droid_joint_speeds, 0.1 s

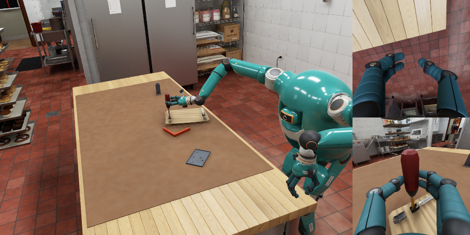R joints 98 91 -114 91 -3 -61 -135, 611 -661 913, 71 -69 -15, -70 -71 0, 24, tips 0 -21 145, 12 20 146, -12 21 146. L joints 69 105 -48 117 -79 80 -161, 411 398 894, 0 0 -100, -96 27 0, 29, tips 0 24 145, 12 -22 146, -12 -23 146. Torso joints 406. Base. Camera 1092 1040 1669, -26 -85 -45, -94 33 -7

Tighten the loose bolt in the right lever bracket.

[0.04, 0.02, 0.02, 0.01, 0.03, 0.02, -0.06, 0.93, 0.000, 0.000, 0.000, 0.000, 0.000, 0.000, 0.000, 0.000, 0.000, 0.00, 0.00, 0.00, 0.00, 0.00, 0.00, 0.00, 0.77, 0.000, 0.000, 0.000, 0.000, 0.000, 0.000, 0.000, 0.000, 0.000, 0.000, 0.000, 0.000, 0.00]
